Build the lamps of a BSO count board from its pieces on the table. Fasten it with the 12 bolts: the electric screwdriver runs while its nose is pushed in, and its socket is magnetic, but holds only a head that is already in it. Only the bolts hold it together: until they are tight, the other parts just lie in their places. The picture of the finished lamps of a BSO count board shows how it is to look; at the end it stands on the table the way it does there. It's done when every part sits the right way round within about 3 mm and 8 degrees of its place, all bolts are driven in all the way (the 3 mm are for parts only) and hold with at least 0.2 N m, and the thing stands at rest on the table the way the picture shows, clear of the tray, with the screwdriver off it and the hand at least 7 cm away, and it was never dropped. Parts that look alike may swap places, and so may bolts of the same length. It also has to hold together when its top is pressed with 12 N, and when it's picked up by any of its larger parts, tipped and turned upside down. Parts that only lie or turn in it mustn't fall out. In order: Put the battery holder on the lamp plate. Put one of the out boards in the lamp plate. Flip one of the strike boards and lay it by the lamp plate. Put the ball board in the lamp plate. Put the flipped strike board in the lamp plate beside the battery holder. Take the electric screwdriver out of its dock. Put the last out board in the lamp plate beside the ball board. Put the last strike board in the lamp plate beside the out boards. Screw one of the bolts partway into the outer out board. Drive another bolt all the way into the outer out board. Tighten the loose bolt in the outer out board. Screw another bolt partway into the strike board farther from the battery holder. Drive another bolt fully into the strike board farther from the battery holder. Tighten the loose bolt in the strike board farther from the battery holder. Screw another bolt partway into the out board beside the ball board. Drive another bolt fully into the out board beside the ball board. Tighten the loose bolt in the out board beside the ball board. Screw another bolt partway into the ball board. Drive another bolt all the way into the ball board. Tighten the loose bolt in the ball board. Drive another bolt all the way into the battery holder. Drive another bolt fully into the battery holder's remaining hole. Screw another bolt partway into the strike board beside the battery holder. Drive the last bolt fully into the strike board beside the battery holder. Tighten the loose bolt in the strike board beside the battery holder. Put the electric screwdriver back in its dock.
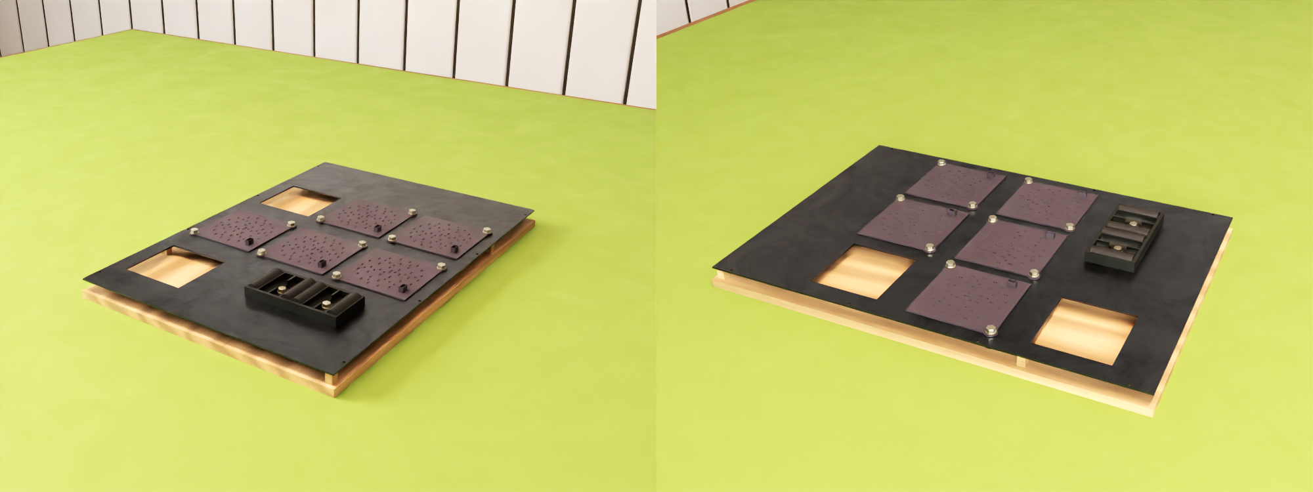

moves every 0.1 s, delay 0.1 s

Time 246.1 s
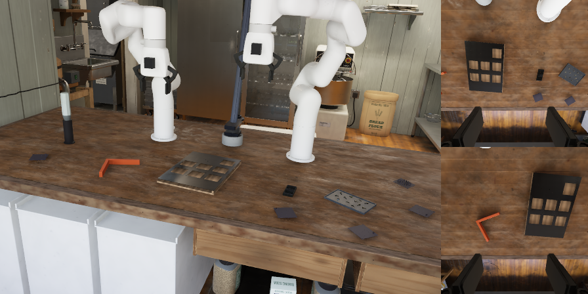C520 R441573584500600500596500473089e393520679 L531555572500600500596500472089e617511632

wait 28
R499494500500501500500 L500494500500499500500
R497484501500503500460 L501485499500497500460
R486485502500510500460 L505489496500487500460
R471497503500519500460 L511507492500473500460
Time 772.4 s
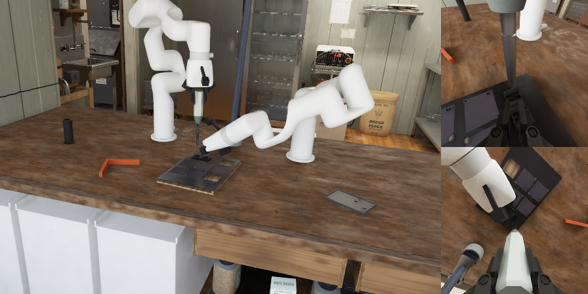C520 R479584606501600500404501471034e420511695 L490635598443558557571501571012e619556567

R500513501 L519510494503500503500
R500517502 L511510497502500502500
R500515501 L505509498
R500512500 L501506499
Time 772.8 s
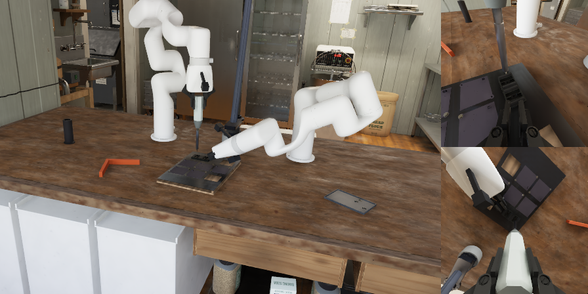C520 R480590607501600500404501471034e421511695 L496639597441555559571500571012e625561568

R500509501
R500503500 L500500500
hold
R500499500
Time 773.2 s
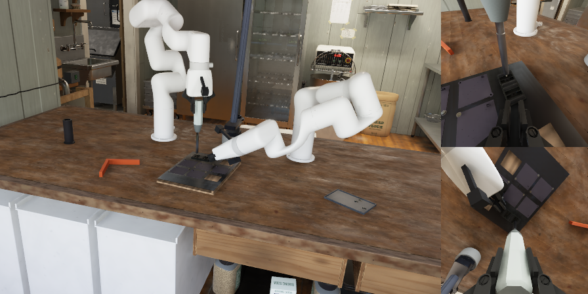C520 R479593607501600500404501471034e421511694 L496639597441555559571500571012e625561568

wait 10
R501500500
R501502499 L500501500
R501505499 L500502500
R500504500 L500502500
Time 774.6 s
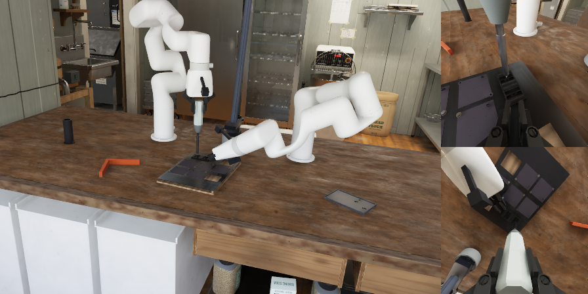C520 R480594607501600500404501471034e421511694 L496640597441555559571500571012e624561568

R500503500 L500502500
R500501500 L499502501
hold
R500500500 L500502500
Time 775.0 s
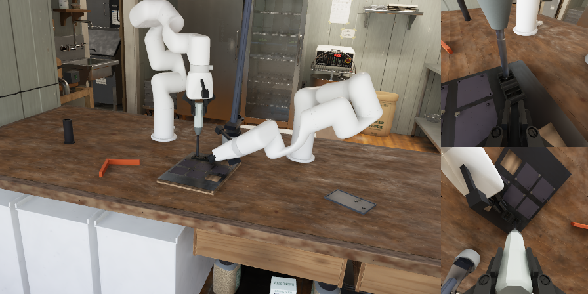C520 R480596607501600500404501471034e421511694 L496640597441555559571500571012e624561568

L500502500
hold
L500503500
hold
R500499500
hold
R500500500
L500503500500500500500
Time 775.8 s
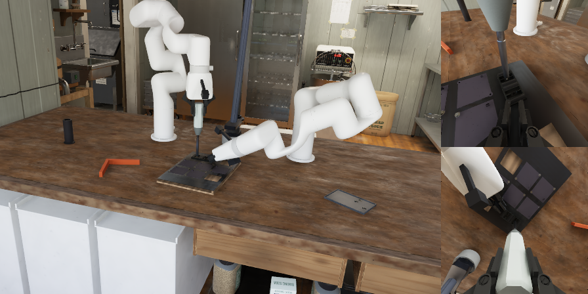C520 R480596607501600500404501471034e422511693 L496640597441555559571501571012e624561568

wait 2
R500499500
hold
R500500500
hold
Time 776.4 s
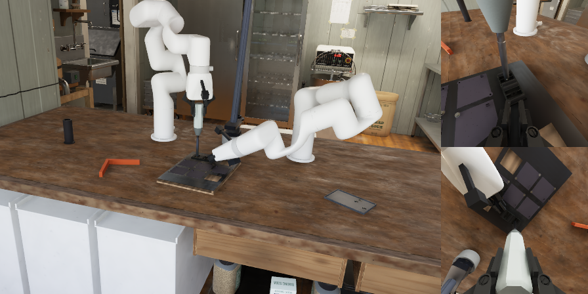C520 R480596607501600500404501471034e422511693 L496640597441554559571501570012e624562568

hold
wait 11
R500500500
hold
hold
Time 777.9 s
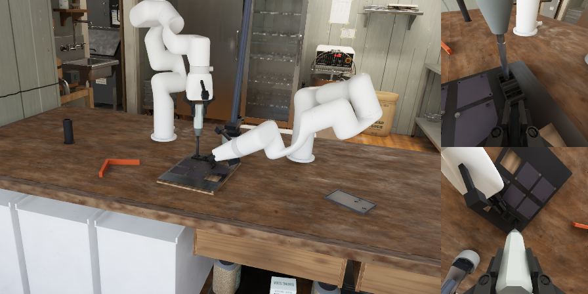C520 R480597607501600500404501471034e422511693 L496640597441554559571501570012e624562568

R500499500
R500500500
hold
hold
R500499500
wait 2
R500500500
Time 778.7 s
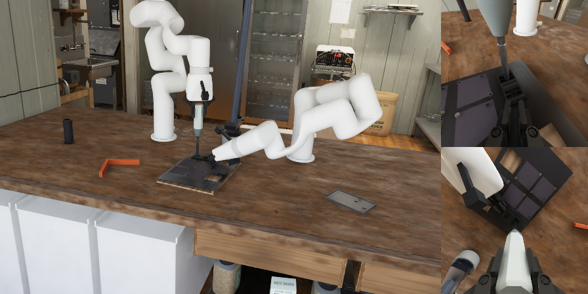C520 R480597607501600500404501471034e422511693 L496640597441554559571501570012e624562568

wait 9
R500500500
hold
hold
hold
hold
hold
R500501500 L500504500
R500502500
R500503500
R500504500 L500504501
R500505501
R499505501
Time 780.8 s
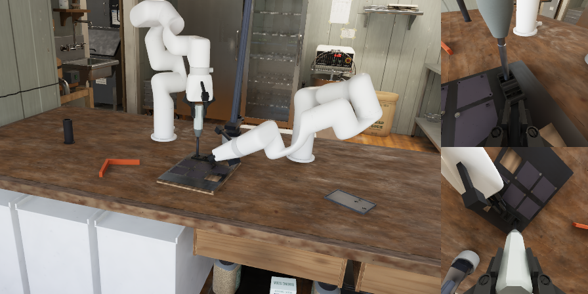C520 R480598606501600500404501471034e422510693 L496640597441554559571501570012e624562568

hold
R500504500
hold
hold
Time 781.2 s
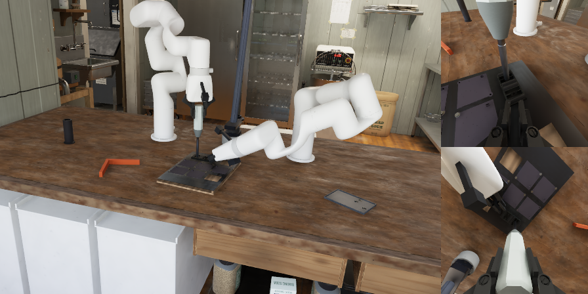C520 R480598606501600500404501471034e422510693 L496640597441554559571501570012e624562568

hold
hold
hold
hold
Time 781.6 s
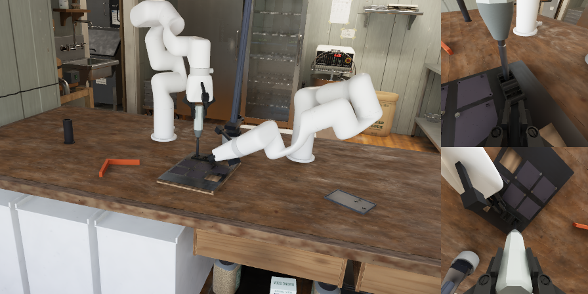C520 R480598606501600500404501471034e422510693 L496640597441554559571501570012e624562568

hold
hold
hold
hold
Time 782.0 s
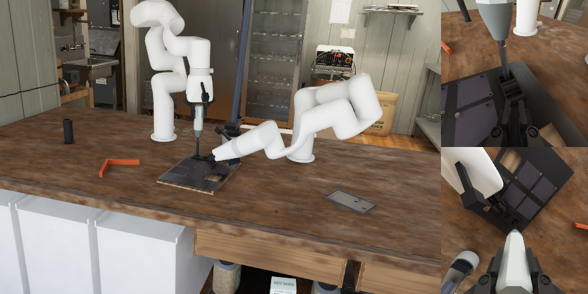C520 R480598606501600500404501471034e422510693 L496640597441554559571501570012e624562568

hold
hold
hold
hold
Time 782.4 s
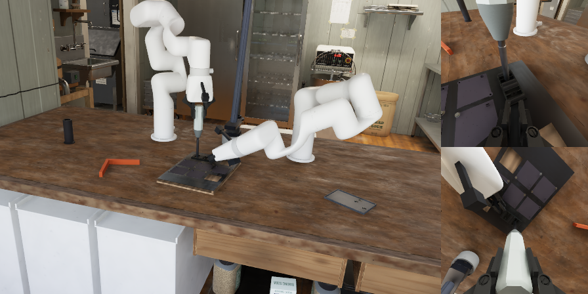C520 R480598606501600500404501471034e422510693 L496640597441554559571501570012e624562568

hold
hold
hold
hold
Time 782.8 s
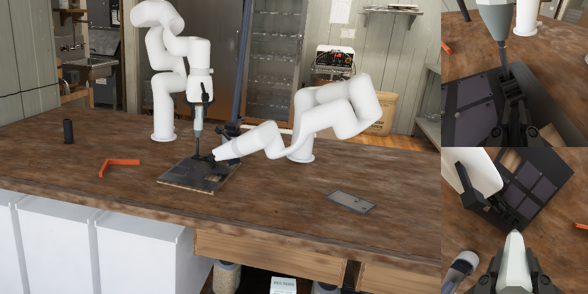C520 R480598606501600500404501471034e422510693 L496640597441554559571501570012e624562568

hold
hold
hold
R499503500
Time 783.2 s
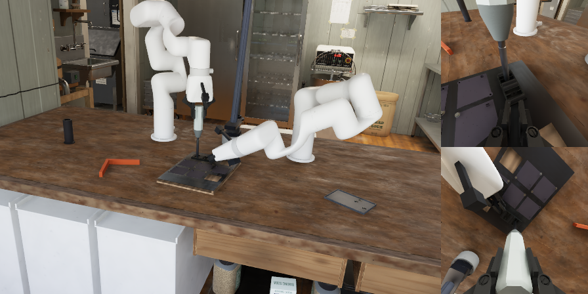C520 R480598606501600500404501471034e422510693 L496640597441554559571501570012e624562568

hold
R499504500
hold
R500504501
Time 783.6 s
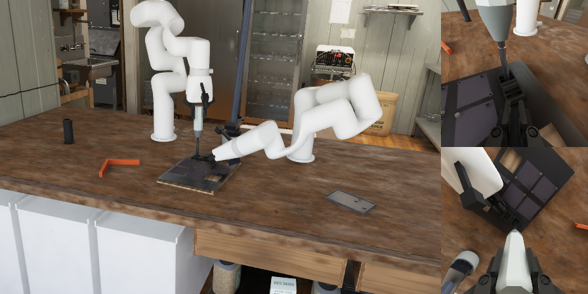C520 R480599606501600500404501471034e422510693 L496640597441554559571501570012e624562568

R500504501
hold
R499505500
hold
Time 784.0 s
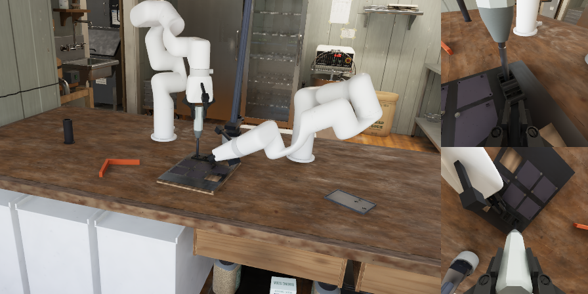C520 R480599606501600500404501471034e422510692 L496640597441554559571501570012e624562568

hold
hold
hold
hold
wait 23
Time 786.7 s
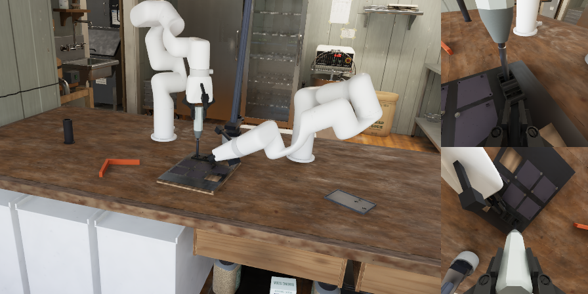C520 R480599606501600501404501471034e422510692 L496640597441554559571501570012e624562568

hold
R500503501
R500502501
R499500501
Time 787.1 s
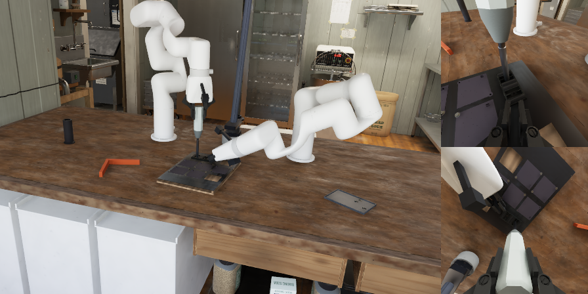C520 R480599606501600500404501471034e422510692 L496640597441554559571501570012e624562568

R499499501
R500498500
R500497500e496501499
R500495500
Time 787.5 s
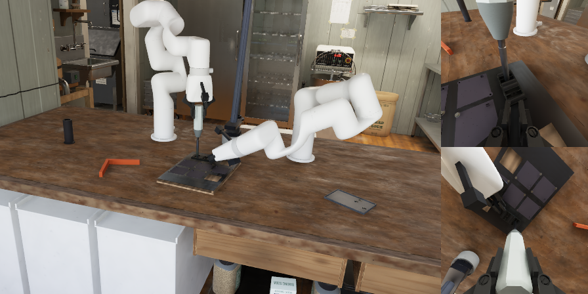C520 R480598607501600500404501471034e421511693 L496640597441554559571501570012e624562568

R500493500
R500486499 L503499498
R500481500 L508492493500500499503
R500476499 L512482487499500499503
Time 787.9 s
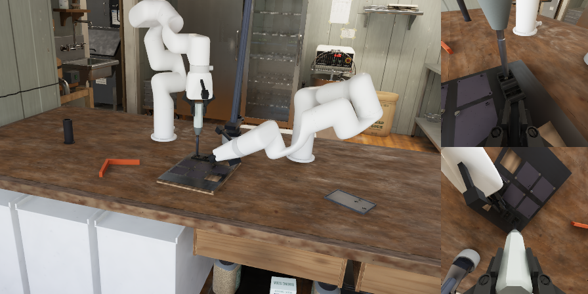C520 R480593607501600500404501471034e420511694 L498639595441555559571500571012e626561569

R501474500 L516478483498500498503
R501473500 L522475477497500497497
R500475500 L528473471496501495500
R499481499 L531473467495501494500
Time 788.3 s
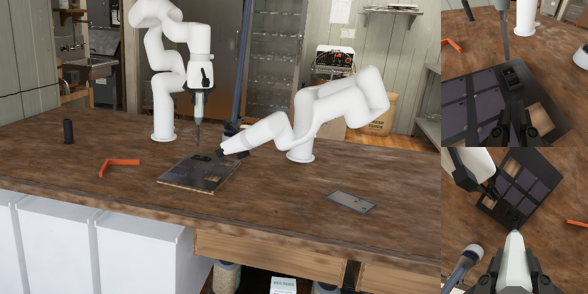C520 R480583607501600500404501471034e420511695 L507628586443560556571501571010e636553578

R500486499 L533474467494501493500
R500493500 L535477467494501493500
L537480465493500493500
R500499500 L539484465493500492500
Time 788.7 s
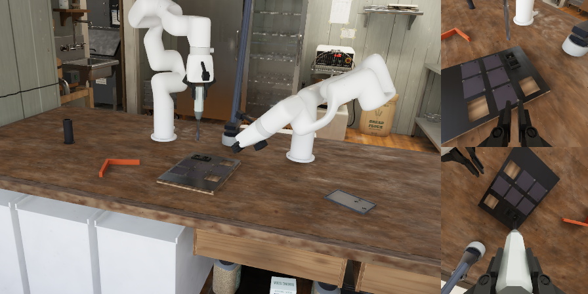C520 R480579607501600500404501471034e420511695 L522618571450571549571501571010e642544590

L540487465493501492500
L543491465493501492500
L546496467492501491500
L546498469492501491500
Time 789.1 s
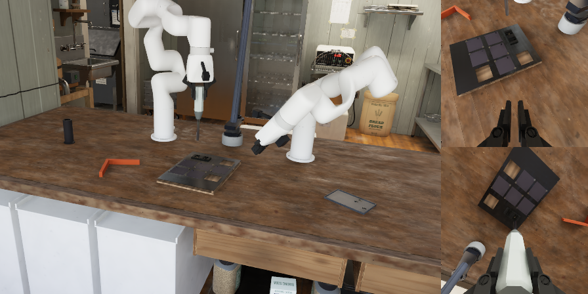C520 R480579607501600500404501471034e420511695 L541614556459582540571501570010e644538599

L548500471492501491500
L549501473492500491500
L551501475491500491500
L551500477492500491500
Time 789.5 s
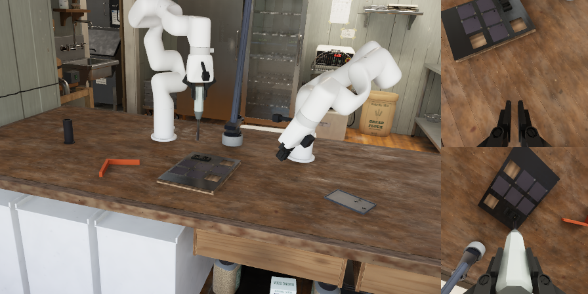C520 R480579607501600500404501471034e420511695 L562615544470591529571501570010e645534608

L551499479492500491500
L552501481492501491500
L552504483492501491500
L553508486492500491500e504498519
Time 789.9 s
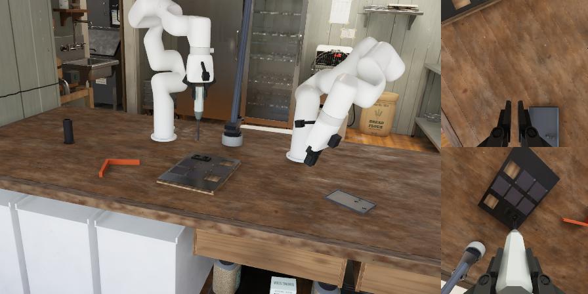C520 R480579607501600500404501471034e420511695 L584615536482597518572500570010e646531616

L552512489491500491500
L550517492492500492500
L550521494492500492500
L550524496493500493500
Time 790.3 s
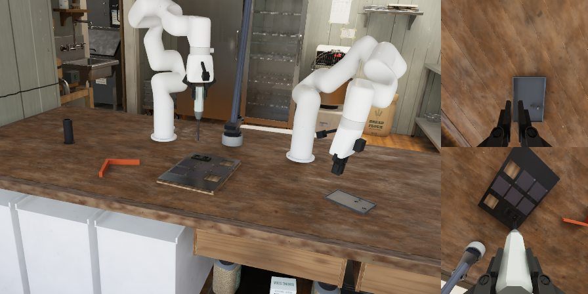C520 R480579607501600500404501471034e420511695 L604621532493599508572500570010e647531622

L547525497493500493500
L540525499493500494500
L531524500494500495500
L519522499496500497500
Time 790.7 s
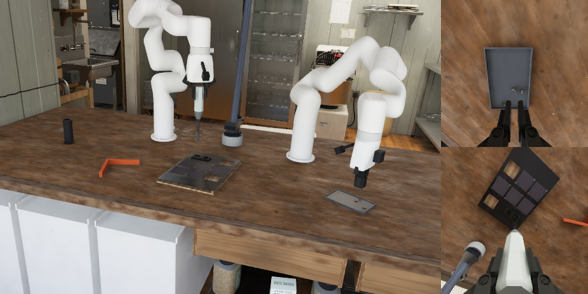C520 R480579607501600500404501471034e420511695 L625633531503600497572500570010e649532628

L512523500498500498500
L505518499
L501513500
L500506499
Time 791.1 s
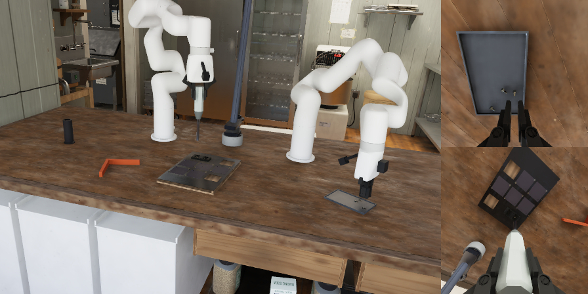C520 R480579607501600500404501471034e420511695 L628640531504600495572500570010e651534626

hold
hold
L500500500
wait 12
L500500500499499499500
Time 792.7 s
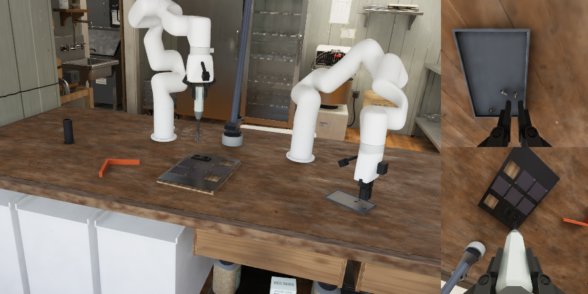C520 R480579607501600500404501471034e420511695 L628641531504600495572500570010e651535626

L500501500497497496500
L500502501495495494500e494493502
L499503502493494493500
L500502501493493493500
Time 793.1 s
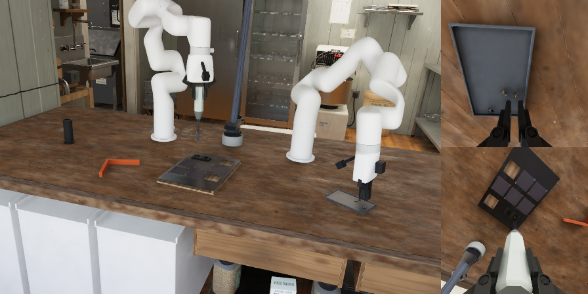C520 R480579607501600500404501471034e420511695 L628642531513599489567500574010e648532626

L499501501495495495500
L501502501497497497500
L501503500
L500503500
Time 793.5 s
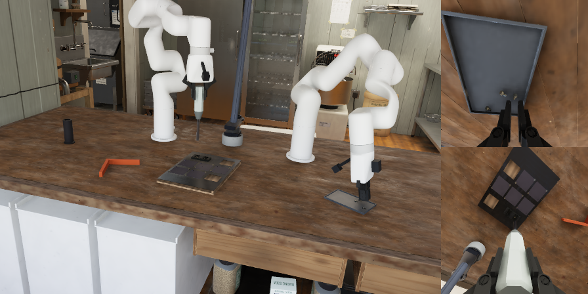C520 R480579607501600500404501471034e420511695 L628643531518597485563500578010e646529625

L500504500
L500503500
L500502500
L501502500
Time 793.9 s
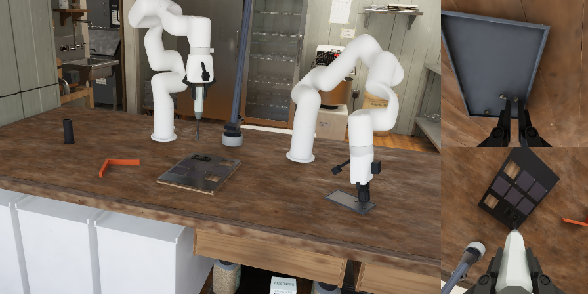C520 R480579607501600500404501471034e420511695 L628644531518597485563500578010e647530625

L500503500
L501503500
L500499501
hold
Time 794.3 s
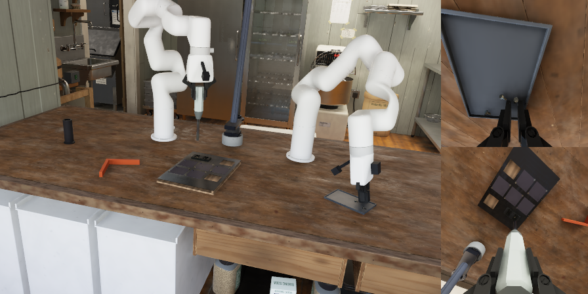C520 R480579607501600500404501471034e420511695 L628644531518597485563500578009e647530624

L500500500
hold
hold
L501500500
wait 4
L501501500
L500502500500500499500
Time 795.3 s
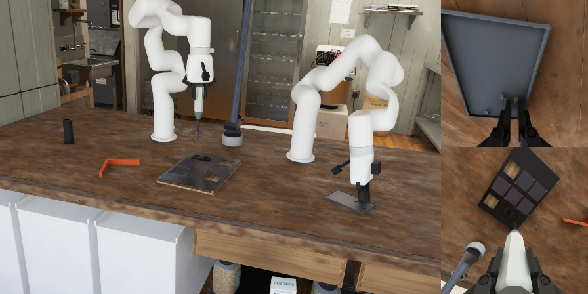C520 R480579607501600500404501471034e420511695 L628644531518597485563500578009e647530624

hold
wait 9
L500502501500500500495
L500502501500500500495
L500502501500500500495
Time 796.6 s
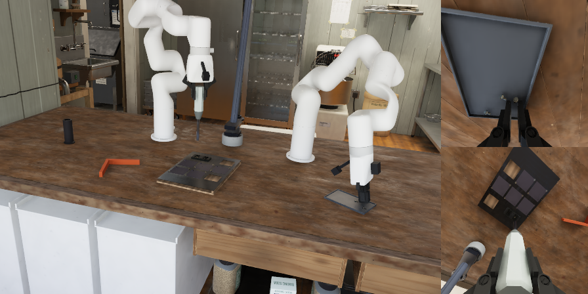C520 R480579607501600500404501471034e420511695 L628644531519597485563500578009e647530624

hold
hold
hold
hold
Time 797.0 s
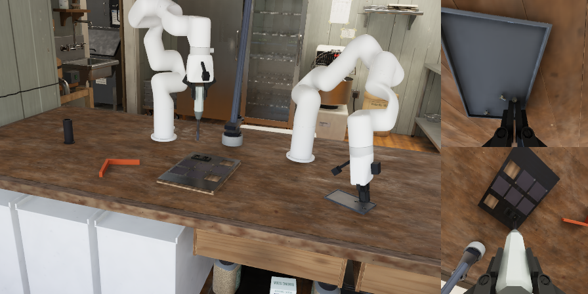C520 R480579607501600500404501471034e420511695 L628644531519597485563500578002e647530624

hold
hold
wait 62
L500501501
R506499499 L498493501501500501500
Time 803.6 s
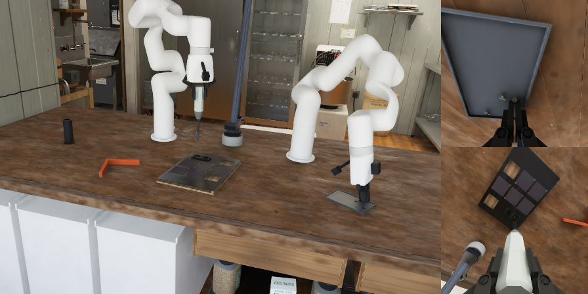C520 R480579607501600500404501471034e420511695 L628644531519597485563500578002e647530624

R514499499 L496484502502500502500
R519498499 L490474504503501504500
R517498499 L482472509506501507500
R513499499 L475472512508500510500
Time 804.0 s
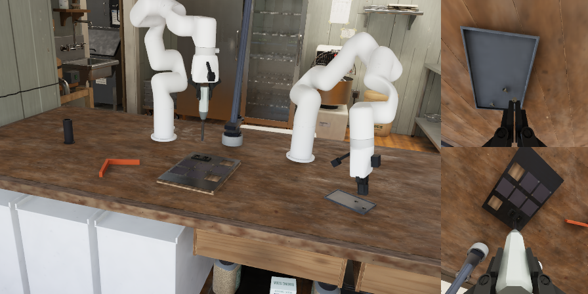C520 R486579606501600500404501471034e423510692 L624635533513599490563500578002e645528630

R508499499 L469473514510500513500
R504498499 L466474516512500514500
L463476517512501514500e511511500
L462478517512501515500
